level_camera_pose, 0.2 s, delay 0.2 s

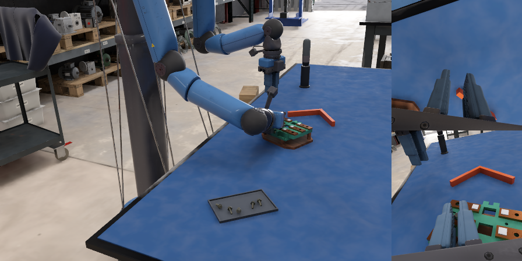R 247 488 1233, 47 27 84, 88 -2 -48, 11. L 264 462 1455, 0 100 0, 82 1 57, 22. Base. Camera 559, -2 39 92, 100 6 0
R562622558547527584588498452011 L566616614500600500582501557022 B500500500

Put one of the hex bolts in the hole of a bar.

R562623558547527584588498452026
